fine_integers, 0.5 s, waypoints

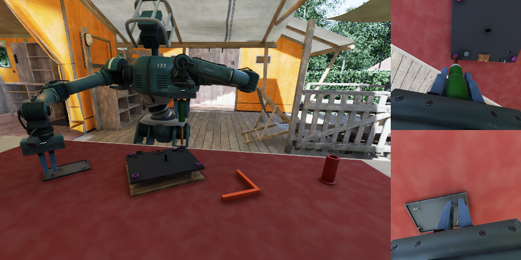R 560 -229 37, 0 1 -100, 71 -70 0, 12. L 339 207 203, -1 0 -100, 34 -94 0, 34. Base. Camera 1069 346 370, -95 -11 -30, -12 99 2
55965,-22907,3722,-28948,-12107,-73,1201,33853,20656,20250,30914,5494,-154,3417,0,0,0

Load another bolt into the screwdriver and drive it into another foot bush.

55967,-22910,3737,-28948,-12108,-78,1201,33808,20588,19693,30912,5492,-157,3,-6,11,0
